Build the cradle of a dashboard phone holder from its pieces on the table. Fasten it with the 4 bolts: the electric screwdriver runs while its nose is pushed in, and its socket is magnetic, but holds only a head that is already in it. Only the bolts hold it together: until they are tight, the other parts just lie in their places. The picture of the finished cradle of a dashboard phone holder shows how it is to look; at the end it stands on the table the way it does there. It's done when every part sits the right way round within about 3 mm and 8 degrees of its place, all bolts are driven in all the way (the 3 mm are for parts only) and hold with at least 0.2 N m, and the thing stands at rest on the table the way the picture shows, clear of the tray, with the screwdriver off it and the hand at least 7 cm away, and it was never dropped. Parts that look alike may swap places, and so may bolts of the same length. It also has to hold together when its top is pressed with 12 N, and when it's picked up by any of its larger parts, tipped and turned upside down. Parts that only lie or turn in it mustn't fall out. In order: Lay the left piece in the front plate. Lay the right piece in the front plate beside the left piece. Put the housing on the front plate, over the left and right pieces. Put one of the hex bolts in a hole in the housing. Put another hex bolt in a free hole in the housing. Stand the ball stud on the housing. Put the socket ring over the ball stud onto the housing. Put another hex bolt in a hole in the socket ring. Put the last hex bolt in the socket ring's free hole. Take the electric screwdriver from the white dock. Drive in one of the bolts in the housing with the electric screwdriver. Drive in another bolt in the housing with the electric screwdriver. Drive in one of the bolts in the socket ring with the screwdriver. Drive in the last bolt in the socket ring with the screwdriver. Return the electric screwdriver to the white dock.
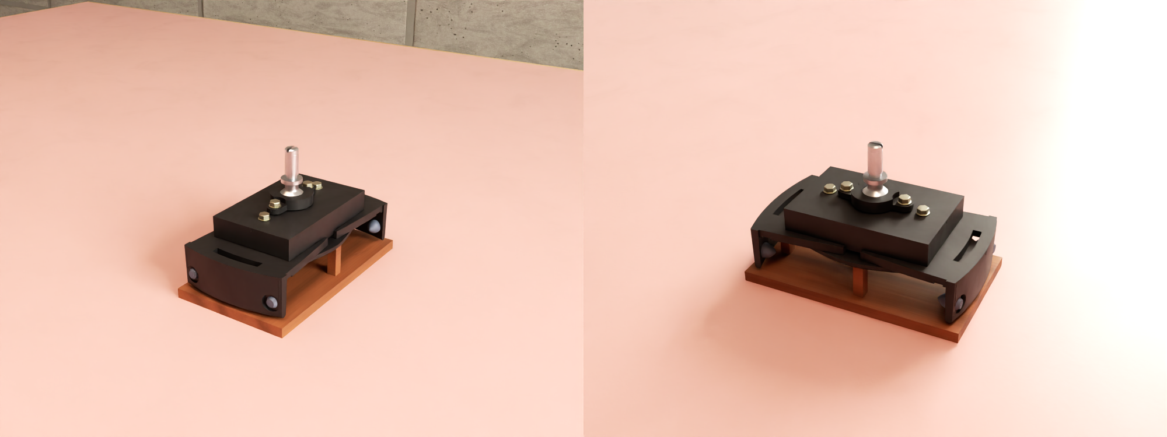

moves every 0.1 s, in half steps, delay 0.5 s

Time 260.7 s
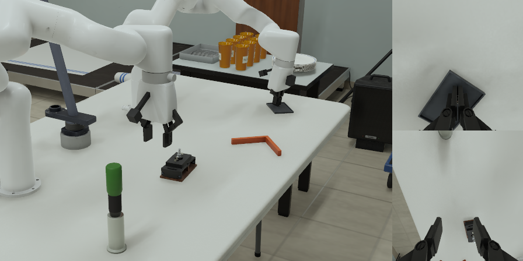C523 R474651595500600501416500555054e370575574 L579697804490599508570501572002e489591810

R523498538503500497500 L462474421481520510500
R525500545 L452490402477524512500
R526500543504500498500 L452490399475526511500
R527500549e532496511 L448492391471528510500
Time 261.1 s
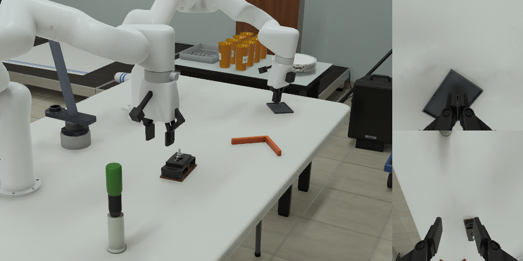C523 R475651597500600501416500554054e372574575 L579692804490599508570501571002e487589809

R528498550503500497500 L450492392471528510500
R530498554503500497500 L451492396469526508500
R530500551503500497500 L453490398471526507500
R530500549503500497500e534500513 L452490399469526505500e499520523
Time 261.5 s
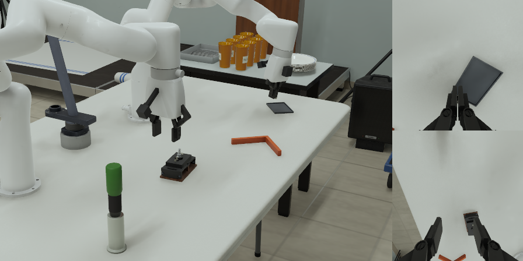C523 R480651605501600502416500554054e378573577 L571684788484599497579514559002e482585809

R529500553504500498500 L450488392469528505500
R530502551504500498500 L450488395469526503500
R530502551503500497500 L451488393469524503500e509530521
R530500554503500497500 L450490392467524501500
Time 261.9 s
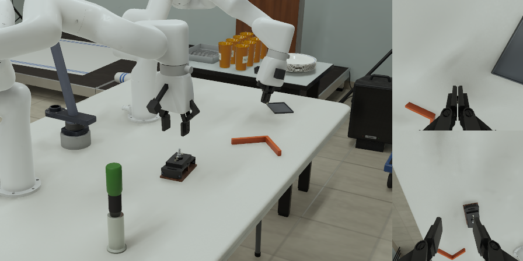C523 R486651616502600505416499554054e385571581 L561683766477596482588529538002e481586811

R530498551504500495500 L450488392469524500500e519540518
R530500551 L448488394467524499500
R530502551503500497500 L450490398467522499500
R530500554503500497500 L453488398466522497500e528546510
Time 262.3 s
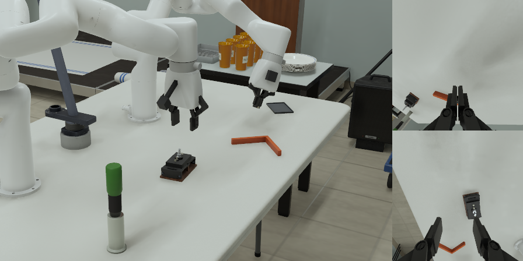C523 R492651626503600507416499554054e393572584 L551680744470590467592536514002e481591815

R531500550503500497500 L453486398467520496500
R530500551503500497500 L455488402467518496500e533552504
R528500550503500497500 L452488399465518494500
R528502547503500497500 L451488396464518493500
